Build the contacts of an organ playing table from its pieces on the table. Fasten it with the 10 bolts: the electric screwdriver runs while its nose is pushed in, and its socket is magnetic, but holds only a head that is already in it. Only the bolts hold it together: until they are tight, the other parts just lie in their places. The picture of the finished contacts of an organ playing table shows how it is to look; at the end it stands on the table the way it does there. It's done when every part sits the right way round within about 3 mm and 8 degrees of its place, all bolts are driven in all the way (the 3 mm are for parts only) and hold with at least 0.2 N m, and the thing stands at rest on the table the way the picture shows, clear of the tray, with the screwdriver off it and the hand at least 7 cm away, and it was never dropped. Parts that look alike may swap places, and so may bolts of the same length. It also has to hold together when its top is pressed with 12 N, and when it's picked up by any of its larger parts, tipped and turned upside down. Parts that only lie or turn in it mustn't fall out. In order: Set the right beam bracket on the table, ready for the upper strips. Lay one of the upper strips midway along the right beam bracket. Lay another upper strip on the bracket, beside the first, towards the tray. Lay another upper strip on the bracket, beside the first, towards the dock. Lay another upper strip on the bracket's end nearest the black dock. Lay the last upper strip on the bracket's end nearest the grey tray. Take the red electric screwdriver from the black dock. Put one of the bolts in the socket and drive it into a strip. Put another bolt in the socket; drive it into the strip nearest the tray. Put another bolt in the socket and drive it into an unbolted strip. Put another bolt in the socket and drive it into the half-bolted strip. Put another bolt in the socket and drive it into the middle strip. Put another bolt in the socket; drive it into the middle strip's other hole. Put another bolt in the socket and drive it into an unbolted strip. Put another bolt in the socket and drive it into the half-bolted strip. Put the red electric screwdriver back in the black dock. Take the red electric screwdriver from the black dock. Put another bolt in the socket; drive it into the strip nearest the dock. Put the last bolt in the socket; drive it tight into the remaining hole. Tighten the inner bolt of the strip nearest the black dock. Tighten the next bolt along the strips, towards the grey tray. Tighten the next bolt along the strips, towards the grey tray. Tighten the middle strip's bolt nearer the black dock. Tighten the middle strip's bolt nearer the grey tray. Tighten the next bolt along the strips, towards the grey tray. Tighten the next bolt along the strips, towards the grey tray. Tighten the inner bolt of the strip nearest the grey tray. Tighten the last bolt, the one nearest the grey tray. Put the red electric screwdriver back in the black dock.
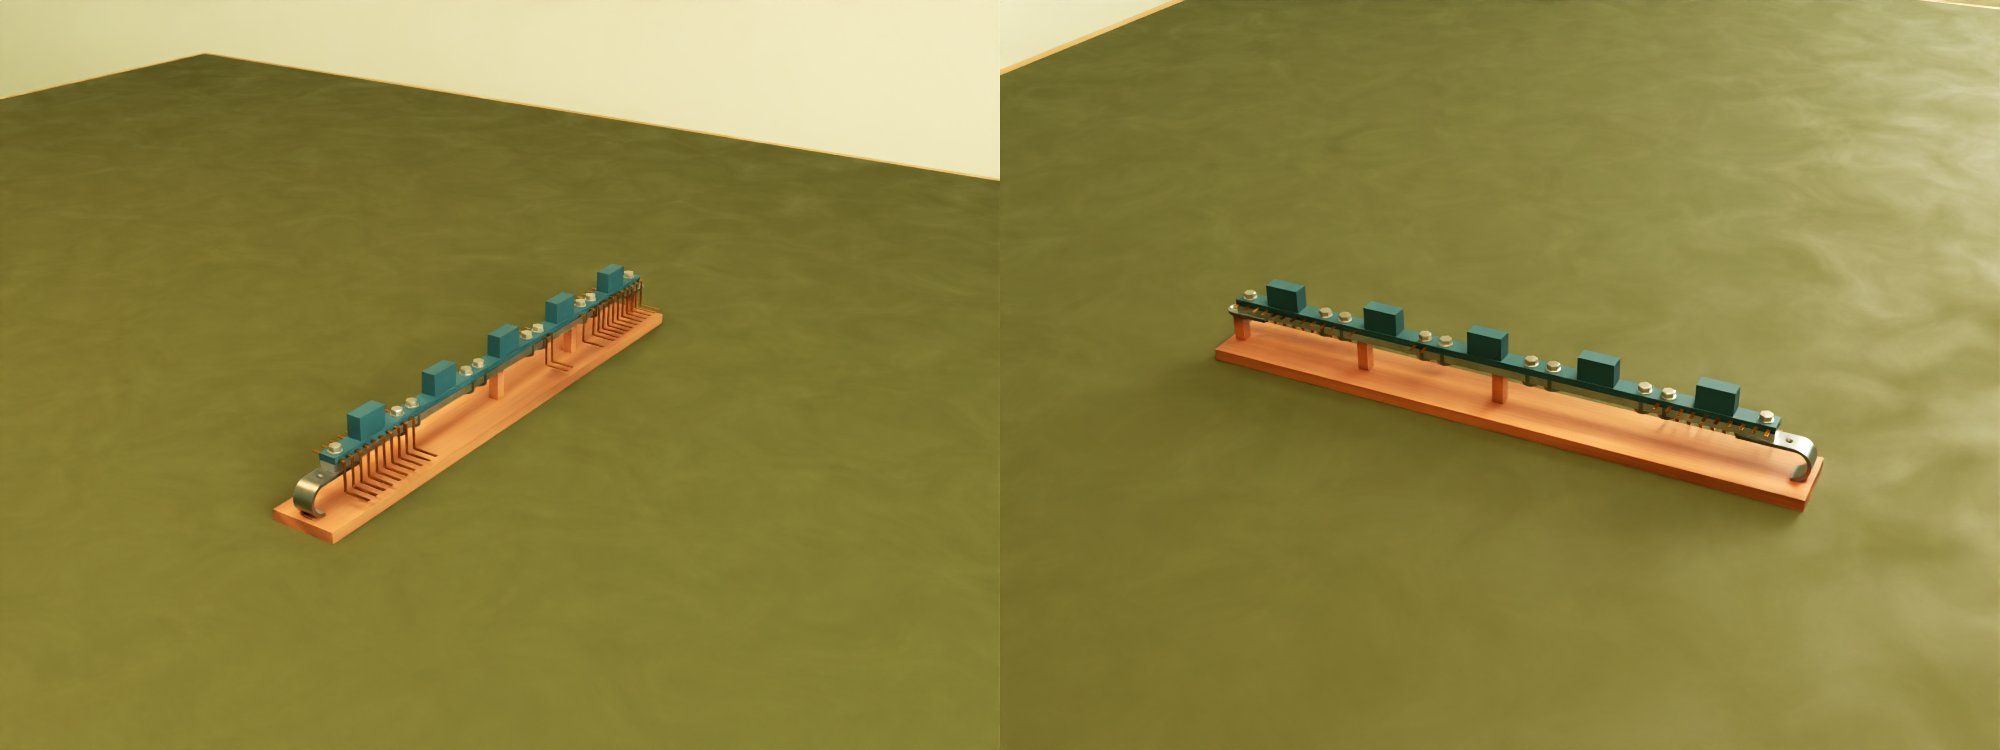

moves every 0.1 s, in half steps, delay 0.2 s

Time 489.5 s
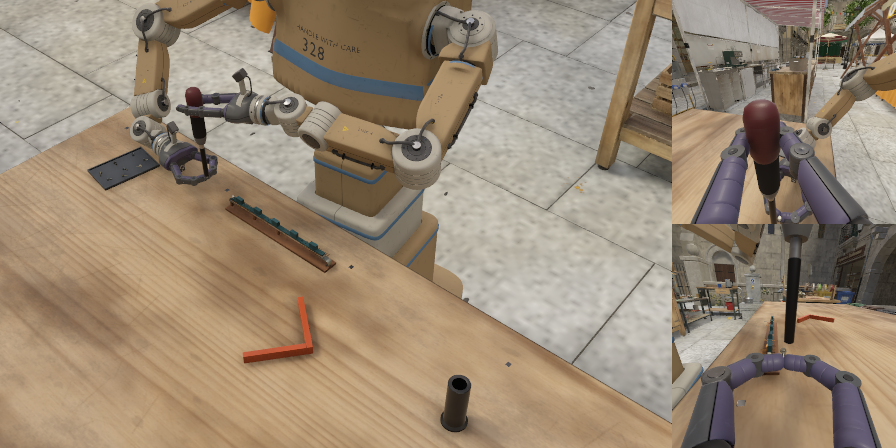C542 R421777596568511428427500431000t500493630i500506630e390729691 L424724602410508543543496590016t500494651i500462657e538722543

R506494489500502500500 Lt502449460i498565482
R503494495 Lt502449459i498565482
R502494500 Lt502449460i498565482
Lt502449459i498565482
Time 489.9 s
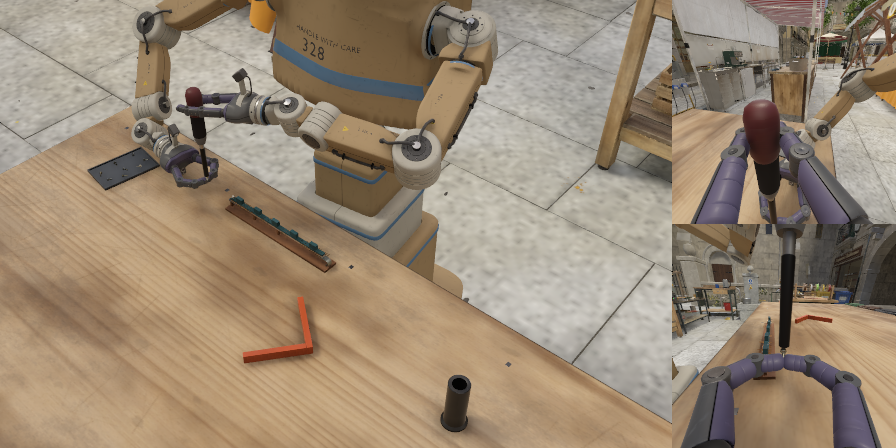C542 R422777594567510427426500432000t500493630i500506630e391730690 L424724602410508543543496590016t500494651i500461657e538722543

Lt502449460i498565483
Lt502449459i498564483
Lt502449460i498565483
Lt502449459i498566483
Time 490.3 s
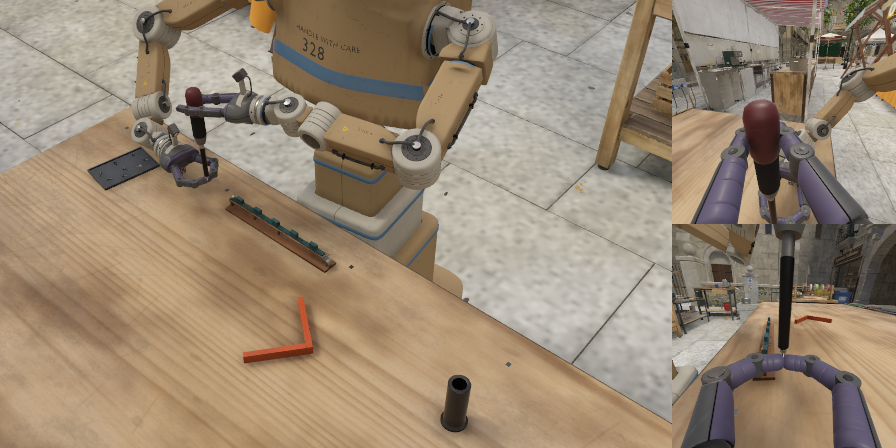C542 R422777594567510427426500433000t500493630i500506630e391730690 L424724602410508543543496590017t500494651i500460657e538722543

Lt502449460i498566483
Lt502449459i498566482
Lt502449460i498566482
Lt502449459i498567482
Lt502449460i498566482
Lt502449459i498566482
Lt502449460i498566482
Lt502449459i498566482
R504494499 Lt502449460i498566482
R503492497 Lt502449459i498566482
R503490497 Lt502449460i498566482
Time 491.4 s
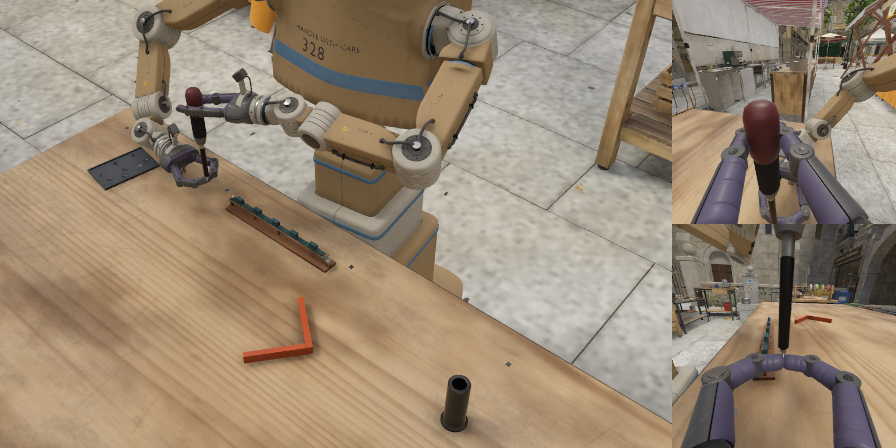C542 R422777594567510427426500433000t500493630i500506630e391730690 L424724602410508543543496590017t500494651i500461657e538722543

R502492500 Lt502449459i498566482
Lt502449460i498566482
R502496502 Lt502449459i498566482
L504494501t502449460i498566482
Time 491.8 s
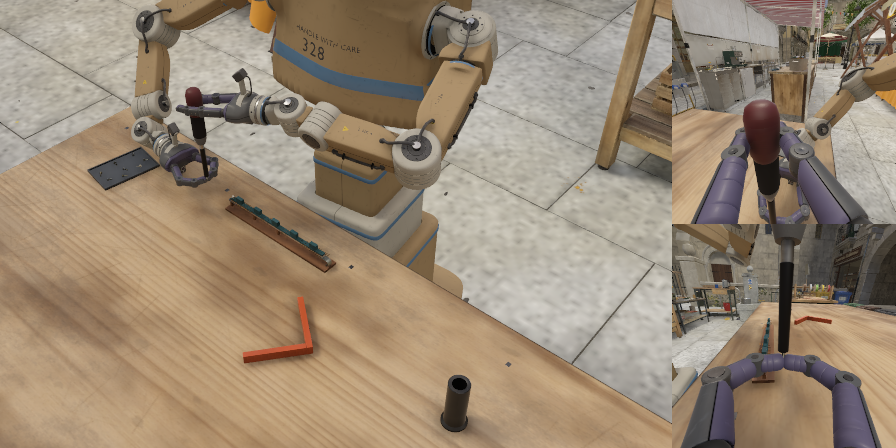C542 R422776593567510427426500433000t500493630i500506630e390729690 L424724602410508543543496590017t500494651i500461657e538722543

L504490501t502449459i498566482
L502486502t502449460i498566482
L502482502t502449459i498566482
Ri500496498 L504484501t502449460i498566481
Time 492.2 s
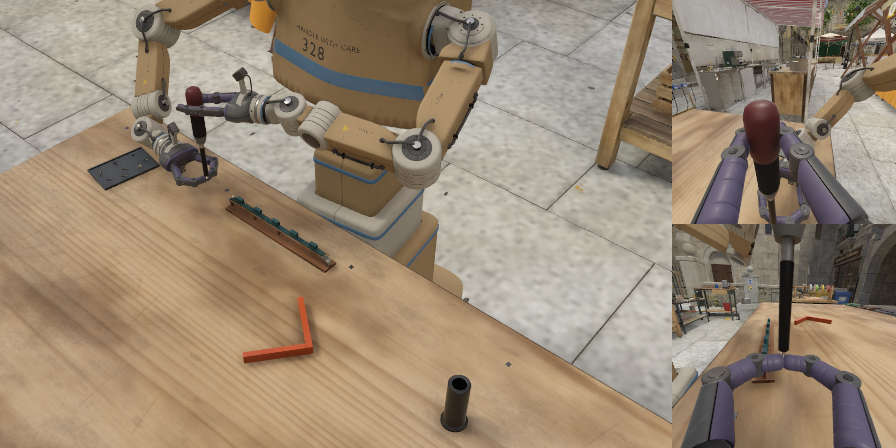C542 R422776593567510427426500433000t500494629i500505630e390729690 L424724602410508543543496590017t500494651i500461657e538722543

R502498502 Lt502449459i498566481
Lt502449460i498566481
L502496502t502449459i498565482
Lt502449460i498565482
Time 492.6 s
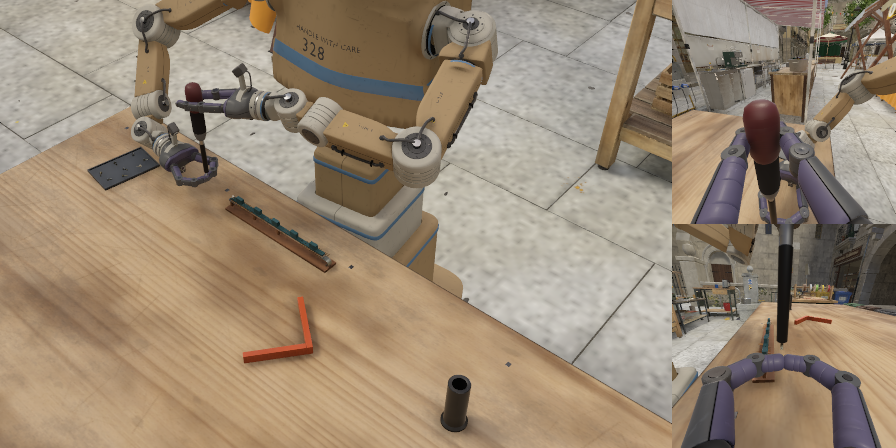C542 R422776593567510427426500433000t500494629i500505630e390729690 L424722602410508543543496590016t500494651i500462657e538721543

Lt502449459i498565482
Lt502449460i498565482
Lt502449459i498565482
Lt502449460i498565482
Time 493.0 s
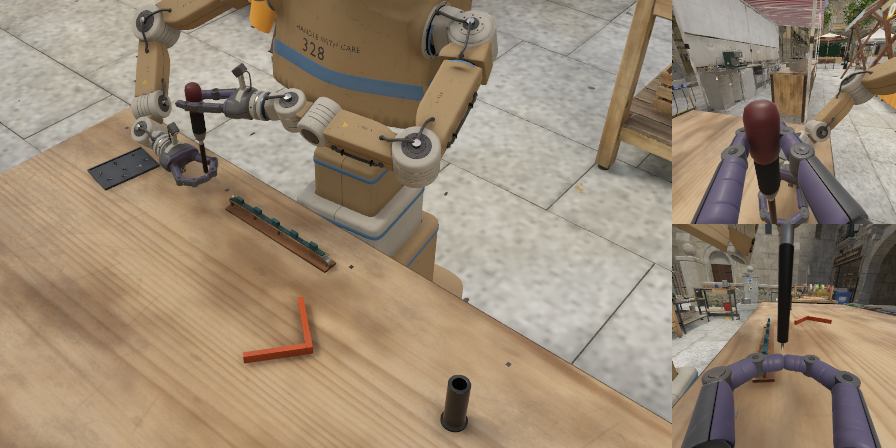C542 R422776594567510427426500433000t500494629i500505630e390729690 L424722602410508543543496590016t500494651i500461657e537721543

Lt502449459i498565482
Lt502449460i498565482
Lt502449459i498565482
Lt502449460i498565482
Lt502449459i498565483
Lt502449460i498565483
Lt502449459i497565483
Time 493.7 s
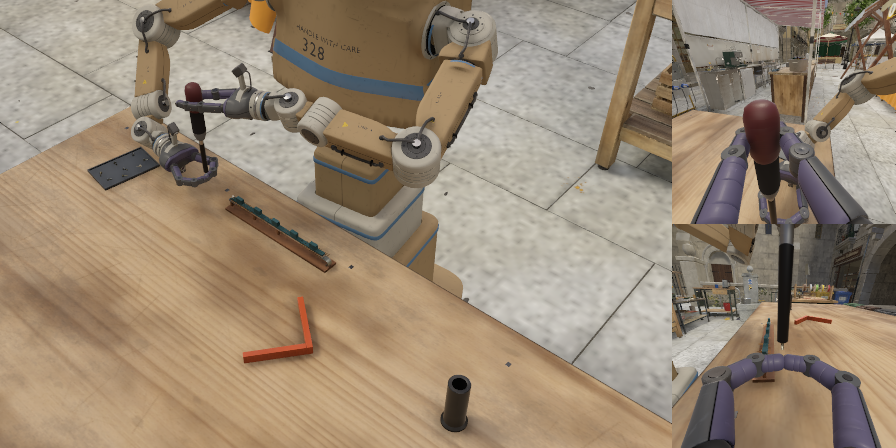C542 R422776594567510427426500433000t500494629i500505630e390729690 L424722602410508543543496590016t500494651i500461657e537721543

Lt502449460i498566482
L506496499t502449459i498566482e499492496
R506496499500500502500 L513494495t502449460i498567482
R512496498505500505500 L528496488t502449459i498566482
R527496490515498515500e483468489 L548500477t502449460i498566482
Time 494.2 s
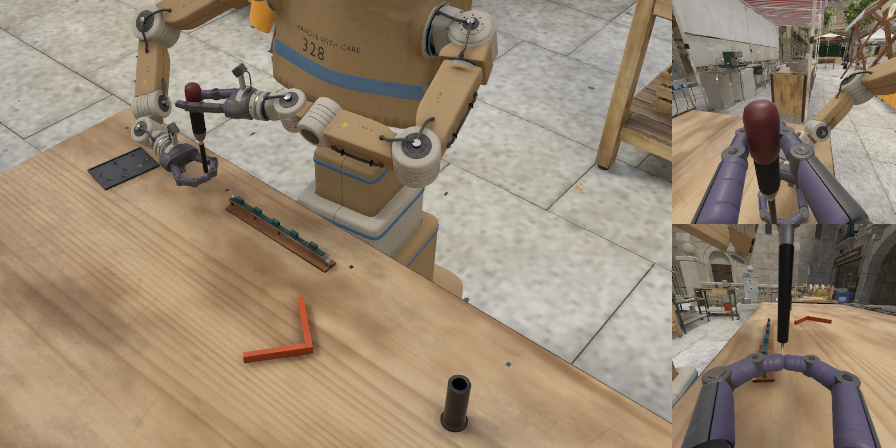C542 R422776594567510427426500433000t500494629i500505630e390729690 L424722602410508543543496590017t500494651i500461657e538720543

R544496485526494525500 L567510469t502449459i498566482
R562494476537490537500 L578520463t502449460i498566482
R569500477541490540500 L574528466498502500500t503449459i498566482
R557504480534490536500 L560530473t502449460i498566482e565508488
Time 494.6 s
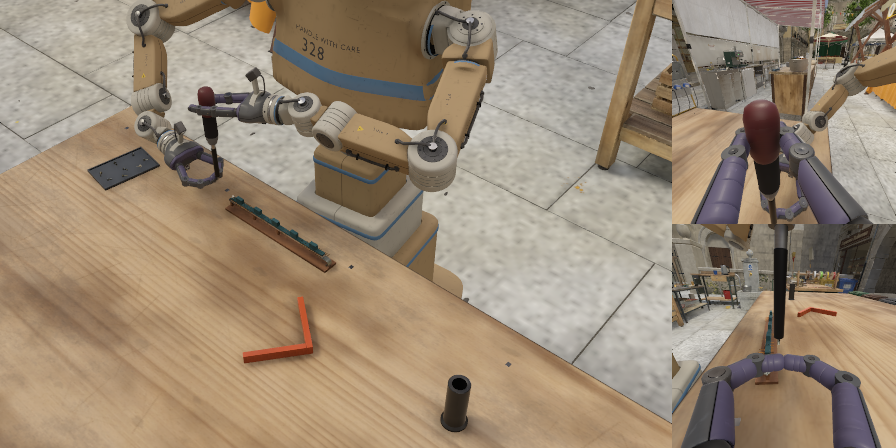C542 R427776591567524429427500431000t500494629i500505630e387723689 L433723598410508543542496590017t500494651i500461657e547721539

R536510486521494522500 L539528483t503449459i498566482
R519510492511496512500 L521520493t502449460i498566482
R511508496 L510512498t503449459i498566482
Lt502449460i498566482
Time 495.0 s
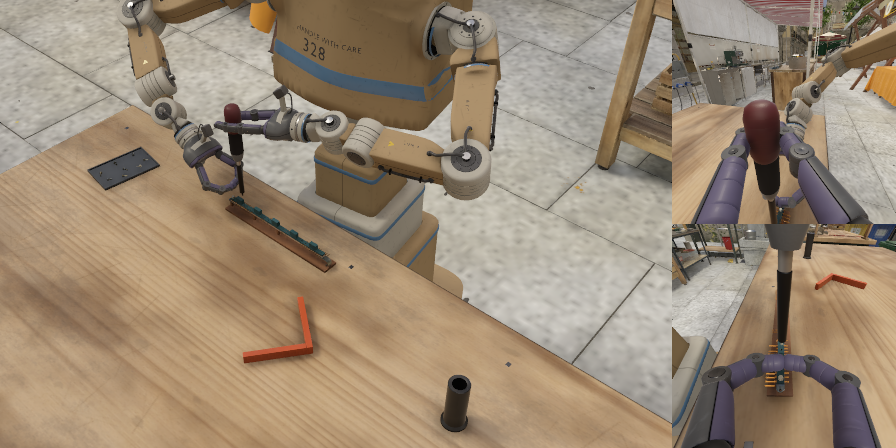C542 R438778587562553442432500427000t500494629i500505630e385717680 L445729592410508543543497590017t500494651i500461657e561724536

Lt503449459i498566482
Lt502449460i498566482
Lt503449459i498566481
Lt503449460i498566481
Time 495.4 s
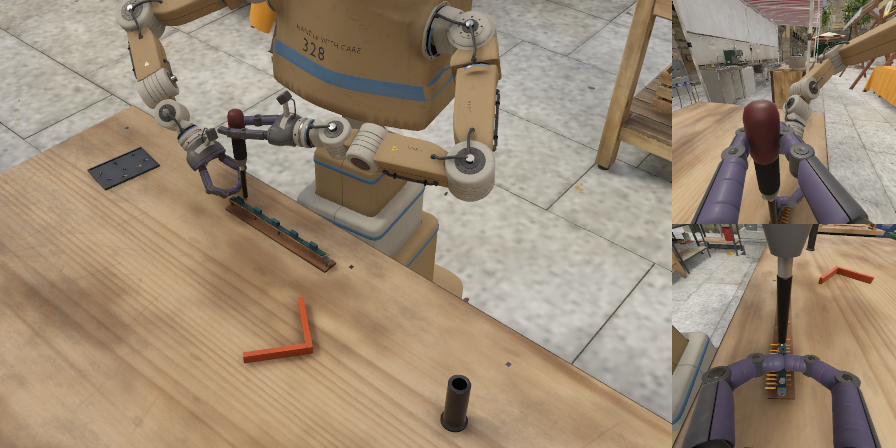C542 R439779586561556444432500426000t500494629i500505630e385718678 L446731591410508543543497590017t500494651i500461657e562725537

Lt503449459i498566481
Lt503449460i498566481
Lt503449459i497565482
Lt503449460i497565482
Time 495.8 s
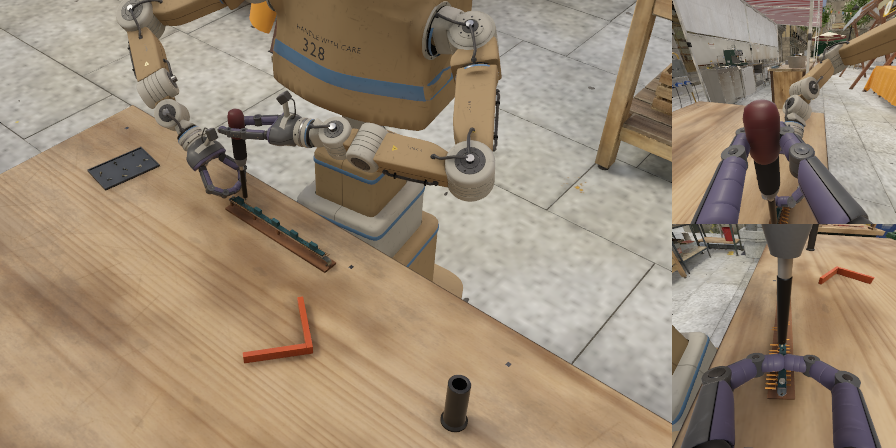C542 R439779586561556444432500426000t500494629i500505630e385718678 L446731591410508543543497590016t500494651i500462657e562725537

Lt503449459i497565482
Lt503449460i497565482
Lt503449459i497565482
Lt503449460i497565482
Lt503449459i497565482
Lt503449460i497565482
Lt503449459i497565482
Lt503449460i497565482
Lt503449459i497565482
Lt503449460i497565482
Lt503449459i497564483
Lt503449460i497564483
Lt503449459i497564483
Lt503449460i497565483
Lt503449459i497565483
Lt503449460i497565483
Lt503449459i497566482
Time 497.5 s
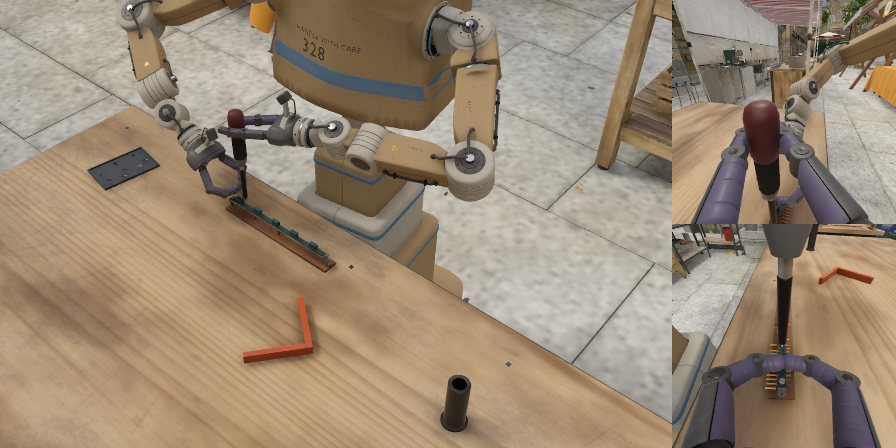C542 R439779586561556444432500426000t500494629i500505630e385718678 L446731591410508543543497590017t500494651i500461657e562725537

Lt503449460i497566482
Lt503449459i497566482
Lt503449460i497566482
Lt503449459i497566482
Lt503449460i497566482
Lt503449459i497566482
Lt503449460i497566482
Lt503449459i497566482
Lt503449460i497566482
Lt503449459i497566481
Lt503449460i497566481
Lt503449459i497566481
Lt503449460i497565481
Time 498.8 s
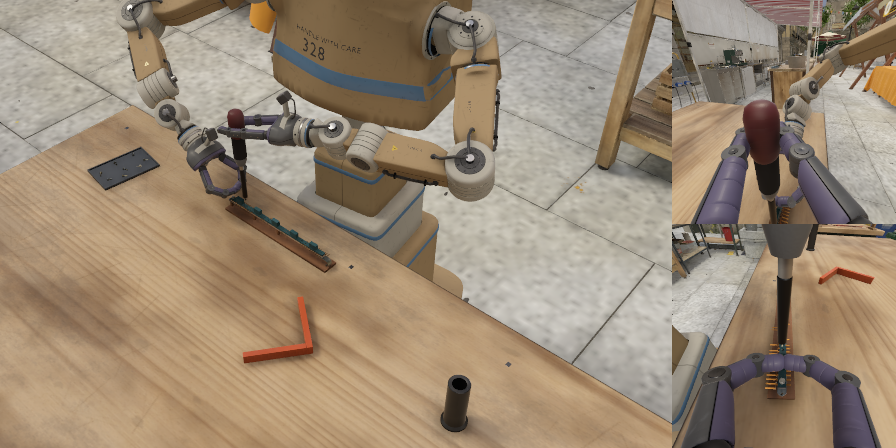C542 R439779586561556444432500426000t500494629i500505630e385718678 L446731591410508543543497590017t500494651i500461657e562725537

Lt503449459i497565482
Lt503449460i497565482
Lt503449459i497565482
Lt503449460i497565482
Lt503449459i497565482
Lt503449460i497565482
Lt503449459i497565482
Lt503449460i497565482
L504498499t503449459i497565482
L504500499t503449460i497565482
L503504497t503449459i497565482
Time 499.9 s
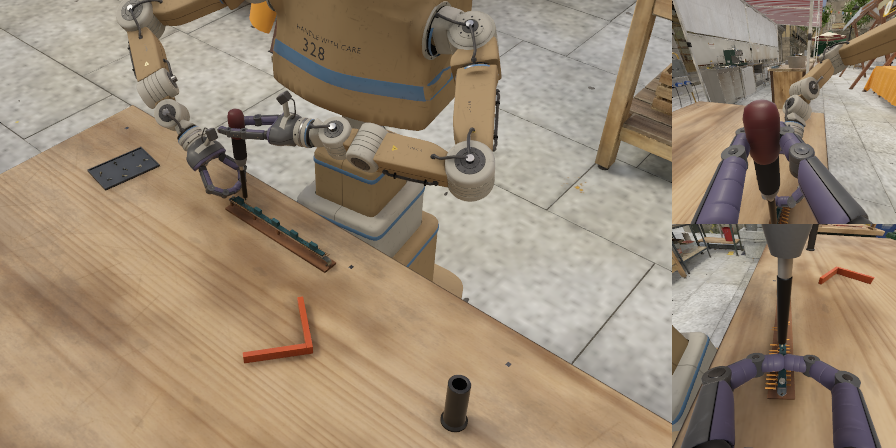C542 R439779586561556444432500426000t500494629i500505630e385718678 L446731591410508543543497590017t500494651i500461657e562725537

L505508497t503449460i497565482
L505510497t503449459i497565482
L505508497t503449460i497565482
L503504497t503449459i497565482
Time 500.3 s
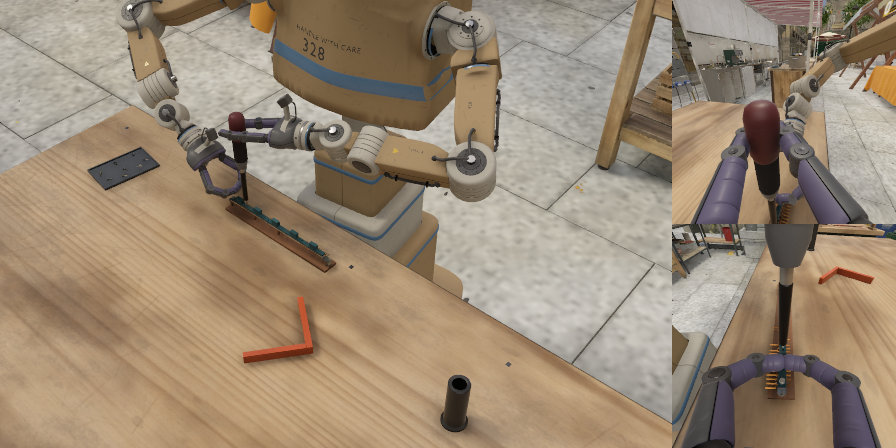C542 R439779586561556444432500426000t500494629i500505630e385718678 L447733591410508543543497590017t500494651i500461657e563725537

Lt503449460i497565482
L502498502t503449459i497565482
Lt503449460i497565482
Lt503449459i497565482
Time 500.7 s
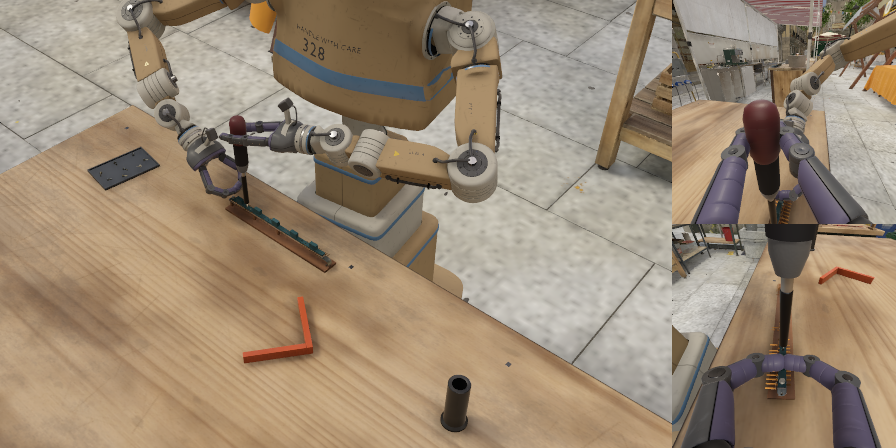C542 R439779586561556444432500426000t500494629i500505630e385718678 L447735590410508543543497590017t500494651i500461657e563726537

Lt503449460i497565482
Lt503449459i497565482
Lt503449460i497565482
Lt503449459i497565483
Lt503449460i497565483
Lt503449459i497565483
Lt503449460i497566482
Lt503449459i497566482
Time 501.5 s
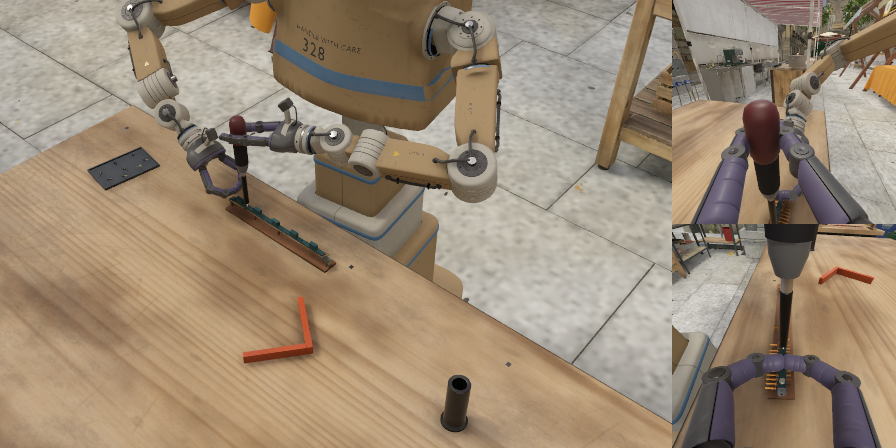C542 R439779586561556444432500426000t500494629i500505630e385718678 L447735590410508543543497590018t500494651i500460657e563726537

Lt503449460i497566482
Lt503449459i497566482
Lt503449460i497566482
Lt503449459i497566482
Lt503449460i497566482
Lt503449459i497566482
Lt503449460i497566482
Lt503449459i497566482
L502500502t503449460i497566482
L502504502t503449459i497566482
L502506502t503449460i497566482
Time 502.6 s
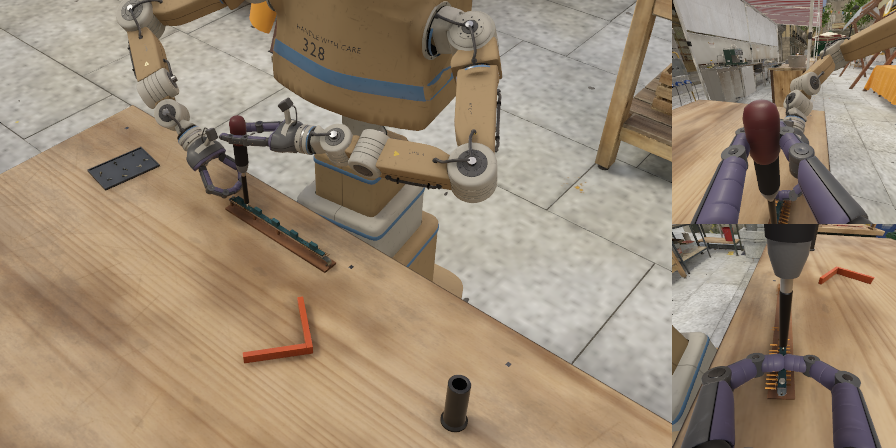C542 R439779586561556444432500426000t500494629i500505630e385718678 L447735590410508543543497590017t500494651i500461657e563726537

Lt503449459i497566481
Lt503449460i497566481
Lt503449459i497566481
Lt503449460i497565481
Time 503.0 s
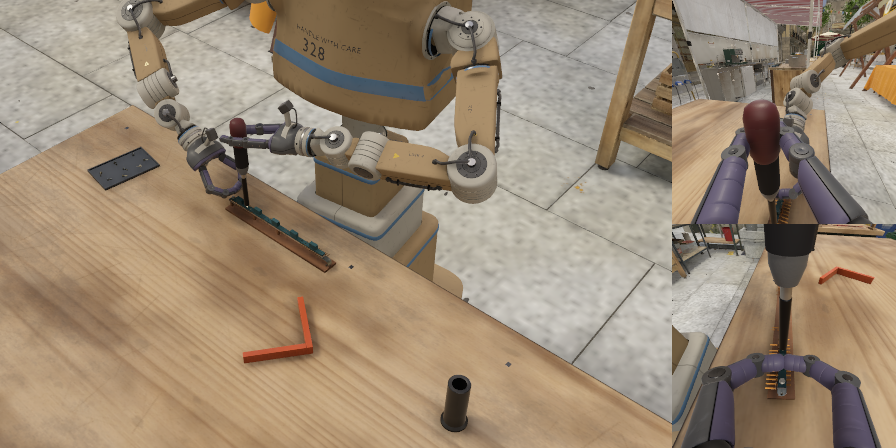C542 R439779586561556444432500426000t500494629i500505630e385718678 L447736590410508543543497590016t500494651i500462657e564727538

Lt503449459i497565482
Lt503449460i497565482
L502496500t503449459i497565482
Lt503449460i497565482
Lt503449459i497565482
L502496502t503449460i497565482
Lt503449459i497565482
Lt503449460i497565482
Lt503449459i497565482
Lt503449460i497565482
Lt503449459i497565482
Lt503449460i497565482
Lt503449459i497565482
Lt503449460i497565482
Lt503449459i497565482
Lt503449460i497565482
Lt503449459i497565482
Lt503449460i497565482
Lt503449459i497565482
Lt503449460i497565482
Lt503449459i497565482
Lt503449460i497565483
Lt503449459i497565483
Lt503449460i497565483
Lt503449459i497566482
Lt503449460i497566482
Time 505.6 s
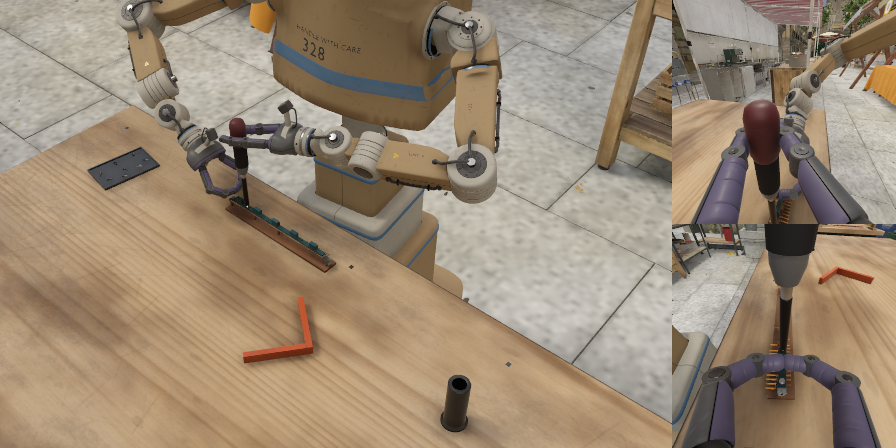C542 R439779586561556444432500426000t500494629i500505630e385718678 L447736590410508543543497590017t500494651i500460657e563727538

Lt503449459i497566482
Lt503449460i497566482
Lt503449459i497566482
Lt503449460i497566482
Lt503449459i497566482
Lt503449460i497566482
Lt503449459i497566482
Lt503449460i497566482
Lt503449459i497566482
Lt503449460i497566481
Lt503449459i497566481
Lt503449460i497566481
Lt503449459i497565481
Lt503449460i497565482
Lt503449459i497565482
Lt503449460i497565482
Lt503449459i497565482
Lt503449460i497565482
Lt503449459i497565482
Lt503449460i497565482
Lt503449459i497565482
Lt503449460i497565482
Lt503449459i497565482
Lt503449460i497565482
Lt503449459i497565482
Lt503449460i497565482
Lt503449459i497565482
Lt503449460i497565482
Lt503449459i497565482
Lt503449460i497565482
Lt503449459i497565482
Lt503449460i497565482
Lt503449459i497565482
L502500500t503449460i497565482
L502502500t503449459i497565482
L502502502t503449460i497565482
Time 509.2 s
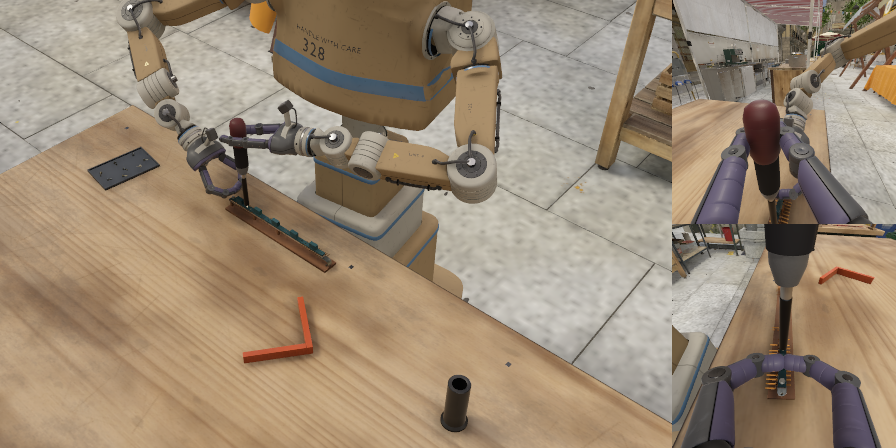C542 R439779586561556444432500426000t500494629i500505630e385718678 L447736590410508543543497590016t500494651i500461657e563727538

Lt503449459i497565482
Lt503449460i497565482
Lt503449459i497565482
Lt503449460i497565482
Lt503449459i497565482
Lt503449460i497565482
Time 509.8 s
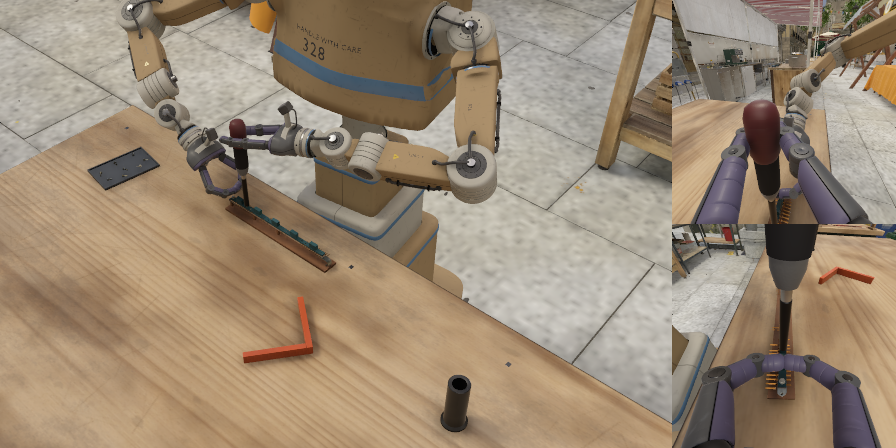C542 R439779586561556444432500426000t500494629i500505630e385718678 L446737590410508543543497590016t500494651i500461657e563728538

Lt503449459i497565482
Lt503449460i497565482
Lt503449459i497565482
Lt503449460i497565483
Lt503449459i497565483
Lt503449460i497565483
Lt503449459i497566482
Lt503449460i497566482
Lt503449459i497566482
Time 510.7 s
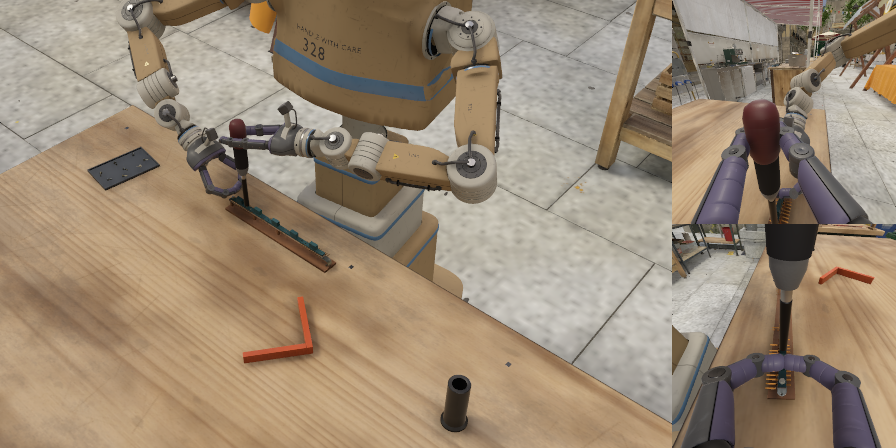C542 R439779586561556444432500426000t500494629i500505630e385718678 L446737590410508543543497590018t500494651i500460657e563727538

Lt503449460i497566482
Lt503449459i497566482
Lt503449460i497566482
Lt503449459i497566482
Lt503449460i497566482
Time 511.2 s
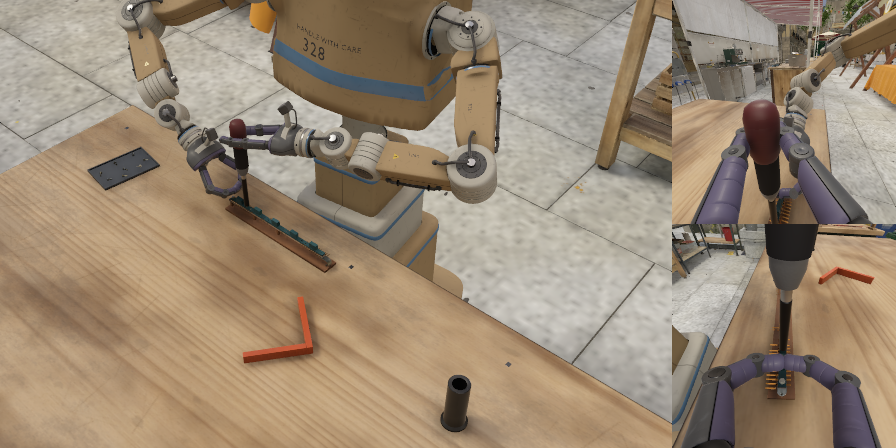C542 R439779586561556444432500426000t500494629i500505630e385718678 L446737590410508543543497590017t500494651i500461657e563727538

Lt503449459i497566481
L502502502t503449460i497566481
L502504502t503449459i497566481
L502506502t503449460i497566481
L502506500t503449459i497565481
Lt503449460i497565482
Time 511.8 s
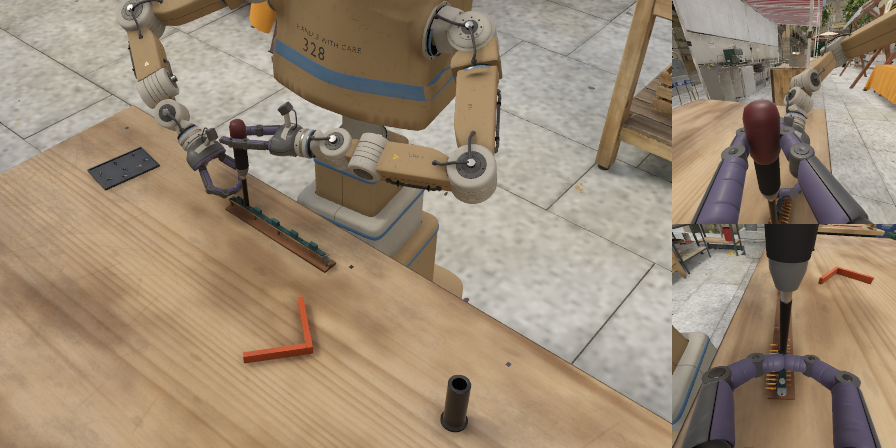C542 R439779586561556444432500426000t500494629i500505630e385718678 L446737590410508543543497590016t500494651i500462657e563728538

Lt503449459i497565482
Lt503449460i497565482
Lt503449459i497565482
Lt503449460i497565482
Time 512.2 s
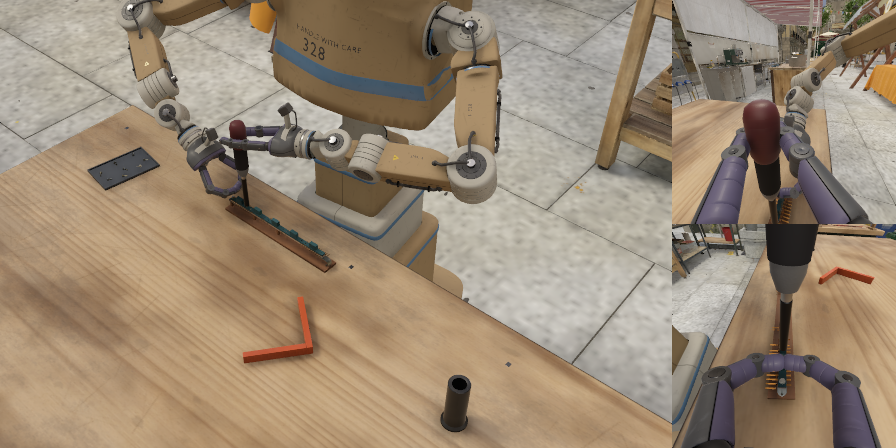C542 R439779586561556444432500426000t500494629i500505630e385718678 L446737590410508543543497590016t500494651i500462657e563728538

Lt503449459i497565482
Lt503449460i497565482
Lt503449459i497565482
Lt503449460i497565482
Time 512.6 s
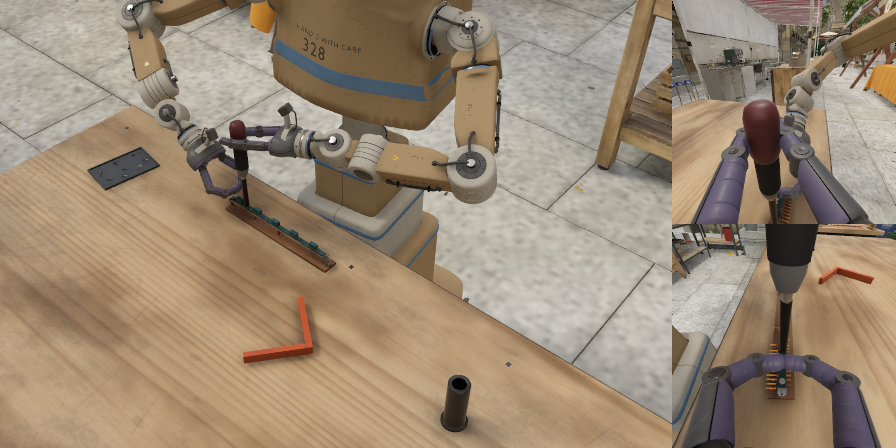C542 R439779586561556444432500426000t500494629i500505630e385718678 L446737590410508543543497590016t500494651i500462657e563728538

Lt503449459i497565482
Lt503449460i497565482
Lt503449459i497565482
Lt503449460i497565482
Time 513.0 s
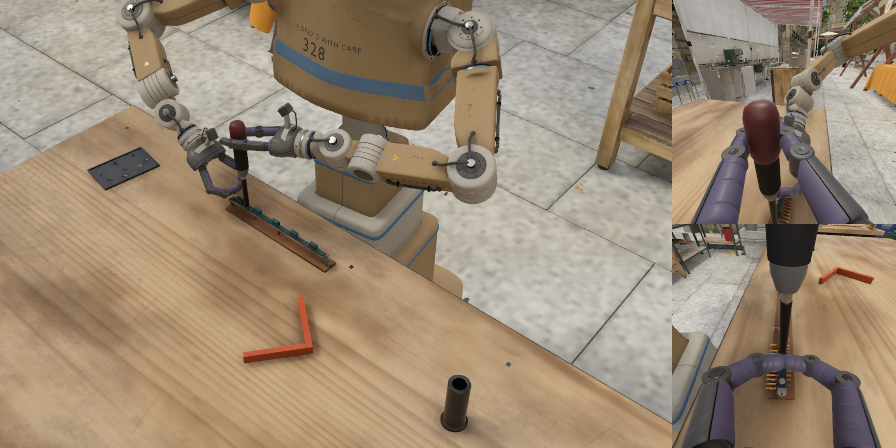C542 R439779586561556444432500426000t500494629i500505630e385718678 L446737590410508543543497590016t500494651i500462657e563728538

Lt503449459i497565482
Lt503449460i497565482
Lt503449459i497565482
Lt503449460i497565482
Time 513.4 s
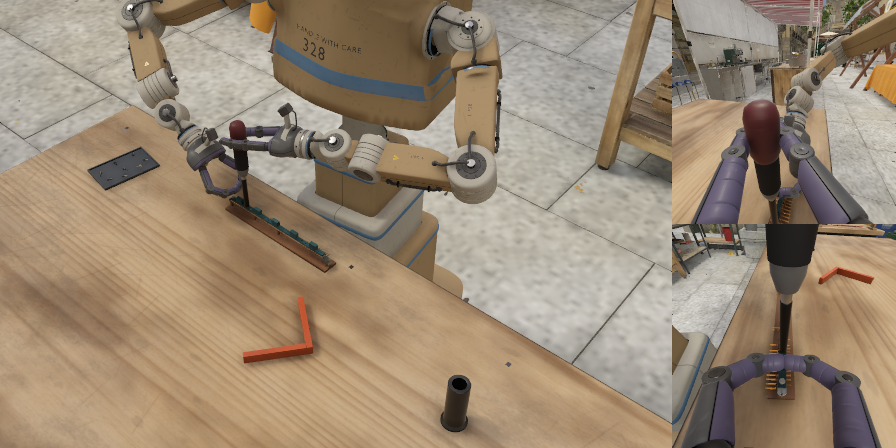C542 R439779586561556444432500426000t500494629i500505630e385718678 L446738590410508543543497590016t500494651i500462657e563728538

Lt503449459i497565482
Lt503449460i497565482
Lt503449459i497565482
Lt503449460i497565482
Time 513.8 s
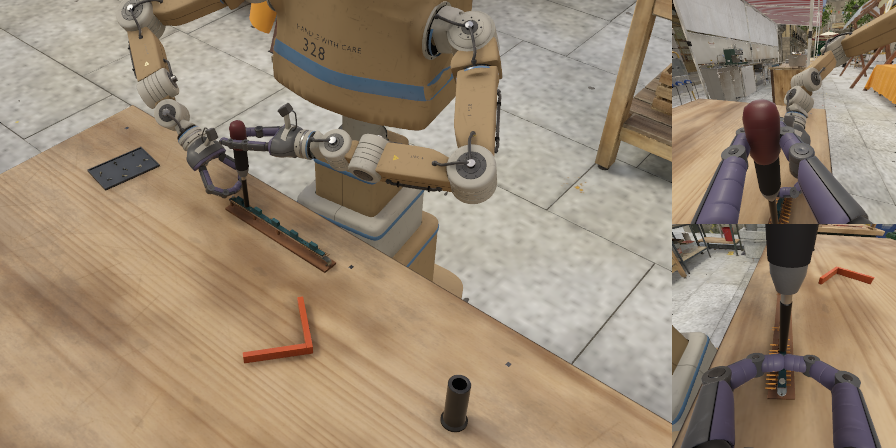C542 R439779586561556444432500426000t500494629i500505630e385718678 L446738590410508543543497590016t500494651i500462657e563728538

Lt503449459i497565482
Lt503449460i497565482
Lt503449459i497565482
Lt503449460i497565482
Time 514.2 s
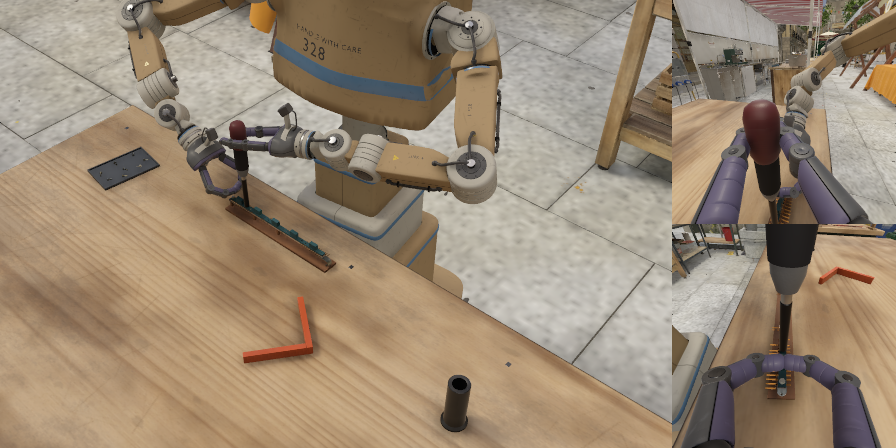C542 R439779586561556444432500426000t500494629i500505630e385718678 L446738590410508543543497590016t500494651i500462657e563728538

Lt503449459i497565482
L506500499502500502500t503449460i497565482
L512498491506500507500t503449459i497565482
L523496483513500514500t503449460i497565482
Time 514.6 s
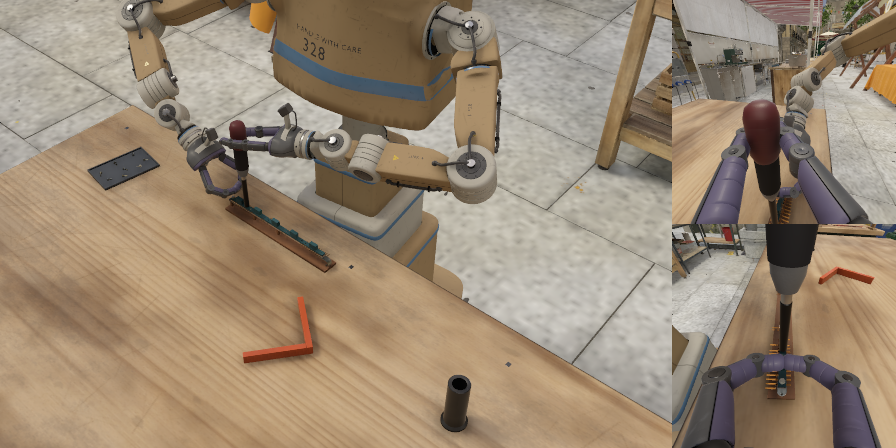C542 R439779586561556444432500426000t500494629i500505630e385718678 L446738590410508543543497590016t500494651i500462657e563728538

L536500470521500520500t503449459i497565482e546526513
L545504462524500526500t503449460i497565482
L547508461525500530500t503449459i497565482
L545512462527500529500t503449460i497565482
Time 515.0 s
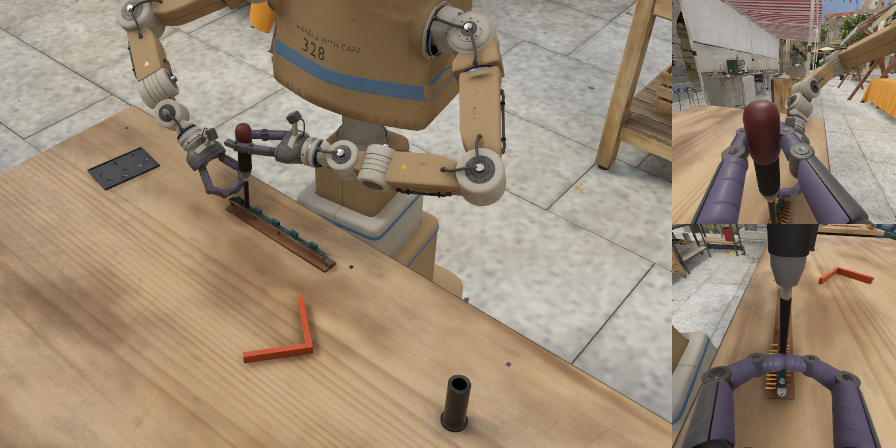C542 R439779586561556444432500426000t500494629i500505630e385718678 L451737586410496543544493590016t500494651i500462657e570731540

L542514465524500526500t503449459i497565482
L531508475519500521500t503449460i497565482
L516494488508500509500t503449459i497565482
L495476507495500495500t503449460i497565482
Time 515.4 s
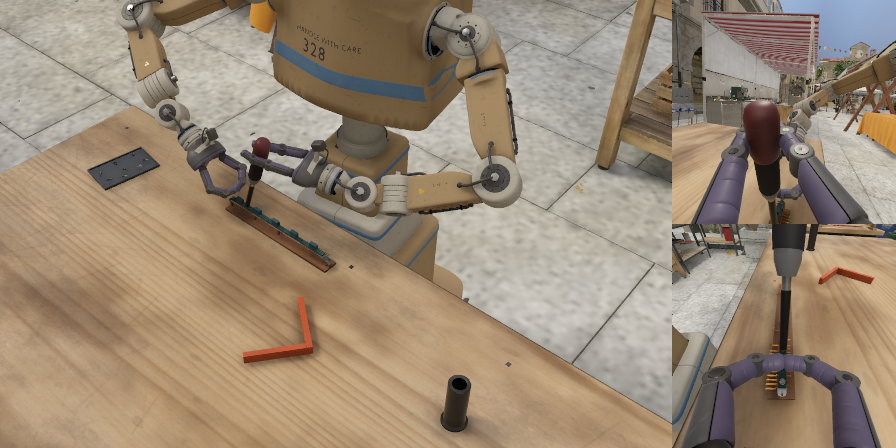C542 R439779586561556444432500426000t500494629i500505630e385718678 L460738578413472541546486588016t500494651i500462657e578739546

L475464526484500483500t503449459i497564482
L462462541477500476500t503449460i497564482e468456464
L455464546474500473500t503449459i497564483
L453468547474500473500t503449460i497564483
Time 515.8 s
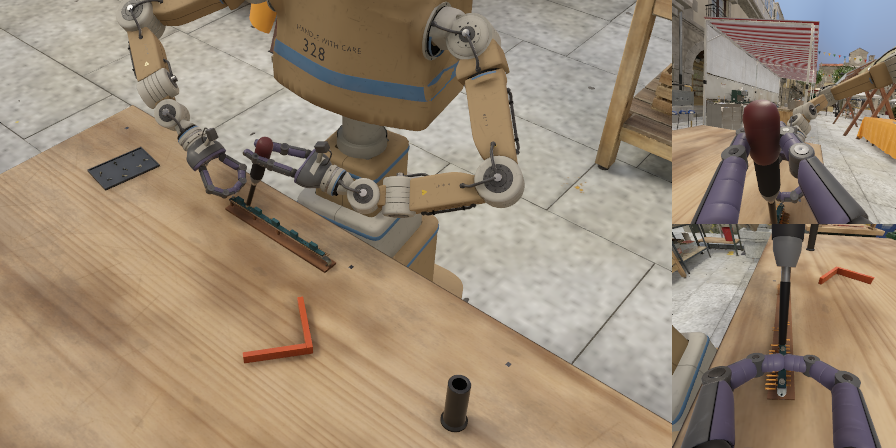C542 R439779586561556444432500426000t500494629i500505630e385718678 L459735578413474541545486588016t500494651i500462657e578738545

L455476546473500471500t503449459i497564483
L463484539477500476500t503449460i497564483
L482492520485500487500t503449459i497565483
L497494507t503449460i497565483
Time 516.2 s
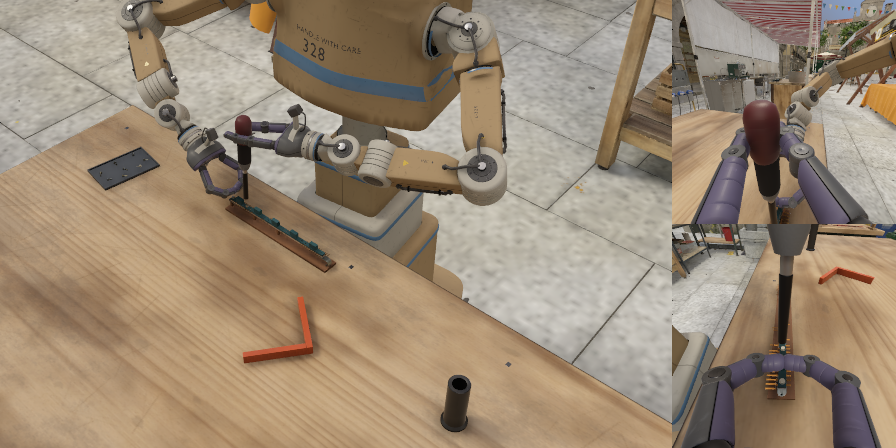C542 R439779586561556444432500426000t500494629i500505630e385718678 L449731588410500544544494590017t500494651i500461657e567728538

Lt503449459i497565482
Lt503449460i497565482
Lt503449459i497565482
Lt503450460i497565482
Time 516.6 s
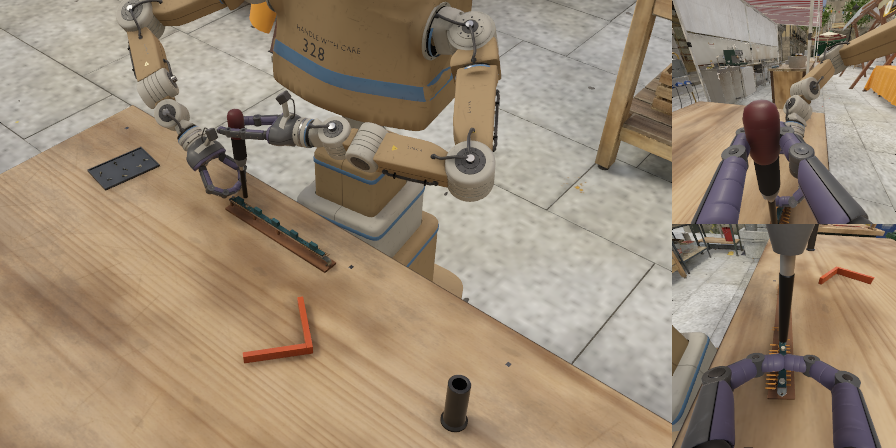C542 R439779586561556444432500426000t500494629i500505630e385718678 L446731591410508543543497590017t500494651i500461657e562725537

Lt503449459i497565482
Lt503450460i497565482
Lt503449459i497564482
Lt503450460i497564482
Lt503449459i497564482
Lt503450460i497564483
Lt503449459i497564483
Lt503450460i497564483
Lt503449459i497565483
Lt503450460i497565483
Lt503449459i497565482
Lt503450460i497566482
Lt503449459i497566482
Lt503450460i497565482
Lt503449459i497565482
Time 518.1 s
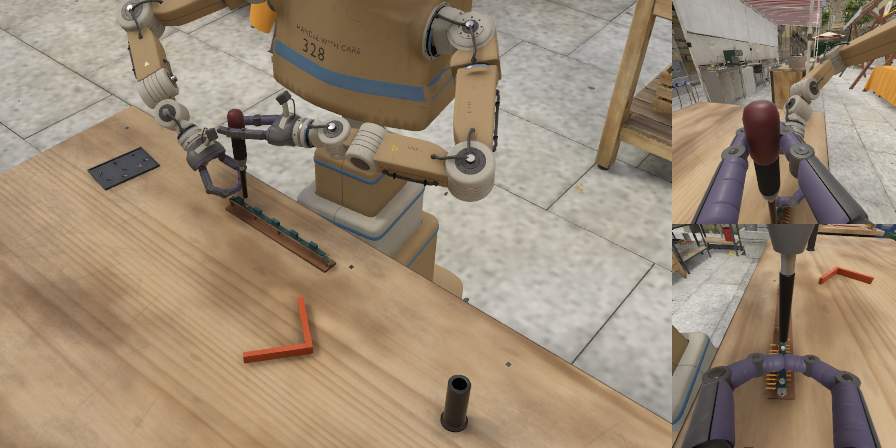C542 R439779586561556444432500426000t500494629i500505630e385718678 L446731591410508543543497590016t500494651i500462657e562725537

Lt503450460i497565482
Lt503449459i497565482
Lt503450460i497565482
Lt503449459i497565482
Lt503450460i497565482
Lt503449459i497565482
Lt503450460i497565482
Lt503449459i497565482
Lt503450460i497565482
Lt503449459i497565482
Lt503450460i497565482
Lt503449459i497565482
Lt503450460i497565482
Lt503449459i497565482
Lt503450460i497565482
Lt503449459i497565482
Lt503450460i497565482
Lt503449459i497565482
Lt503450460i497565482
Lt503449459i497565482
Lt503450460i497565482
Lt503449459i497565482
Lt503450460i497565482
Lt503449459i497566482
Lt503450460i497566482
Lt503449459i497566482
Lt503450460i497566481
Lt503449459i497566481
Lt503450460i497566481
Lt503449459i497565481
Lt503450460i497565481
Lt503449459i497565482
Lt503450460i497564482
Lt503449459i497564482
Lt503450460i497565482
Lt503449459i497565482
Lt503450460i497564482
Lt503449459i497564482
Lt503450460i497564482
Lt503449459i497564482
Lt503450460i497564482
Lt503449459i497564483
Lt503450460i497564483
Lt503449459i497564483
Lt503450460i497565483
Lt503449459i497565482
Lt503450460i497565482
Lt503449459i497565482
Lt503450460i497565482
Lt503449459i497564482
Lt503450460i497564482
Lt503449459i497564482
Lt503450460i497564483
Lt503449459i497564483
Lt503450460i497564483
Lt503449459i497565483
Lt503450460i497565482
Lt503449459i497565482
Lt503450460i497565482
Lt503449459i497565482
Lt503450460i497564482
Lt503449459i497564482
Lt503450460i497564482
Lt503449459i497564482
Lt503450460i497564483
Lt503449459i497564483
Lt503450460i497564483
Lt503449459i497565483
Lt503450460i497565483
Lt503449459i497565482
Lt503450460i497565482
Lt503449459i497565482
Lt503450460i497565482
Lt503449459i497564482
Lt503450460i497564482
Lt503449459i497564482
Lt503450460i497564482
Lt503449459i497564482
Lt503450460i497564483
Lt503449459i497564483
Lt503450460i497564483
Lt503449459i497565483
Lt503450460i497565482
Lt503449459i497565482
Lt503450460i497565482
Lt503449459i497565482
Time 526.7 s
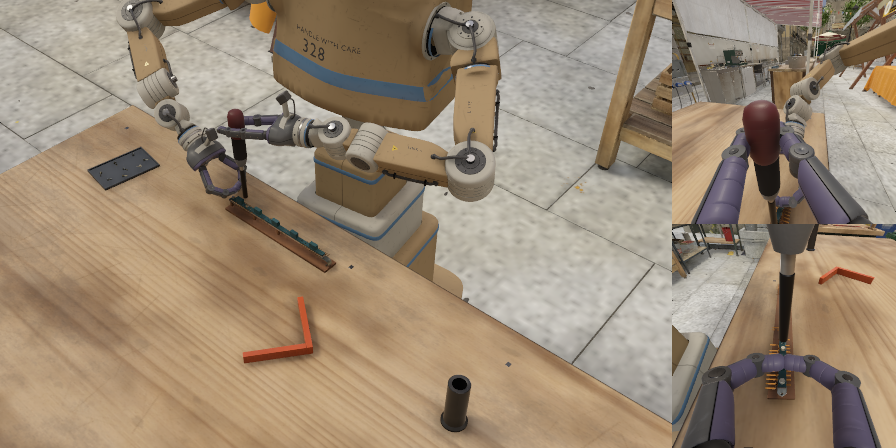C542 R439779586561556444432500426000t500494629i500505630e385718678 L446731591410508543543497590016t500494651i500461657e562725537

Lt503450460i497564482
Lt503449459i497564482
Lt503450460i497564482
Lt503449459i497564482
Lt503450460i497564482
R500496502 Lt503449459i497564482
R493490508t500500499i500499498 L502490502t503450460i497564483
R481482516497496507500t500495500i500505500 L502482502t503449459i497564483e497486495
R463478528490486522500t500491501i500510500 L502472502t503450460i497564483
R446476536482474539500 L502468500t503449459i497565483
R437482540477460554500i500506501 L502472500t503450460i497565482
